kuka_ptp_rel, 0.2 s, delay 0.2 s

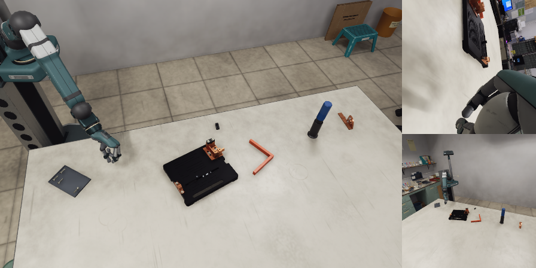R joints 46 53 91 -12 -41, 530 -498 58, -8 -48 -87, 97 -25 5, 0, tips 18 38 119, 18 56 119, 6 44 65. Torso joints 606. Base. Camera 903 -1182 1047, 0 65 -76, 100 0 0

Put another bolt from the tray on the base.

PTP_REL {A1 3.15, A2 -0.57, A3 1.34, A4 0.82, A5 3.05}
GRIP(0.2)
SET_thumb({thumb_x 0.0, thumb_y 0.2, thumb_z 0.1})
SET_index({index_x 0.0, index_y 0.1, index_z -0.4})
SET_middle({middle_x 0.0, middle_y 1.0, middle_z -0.8})
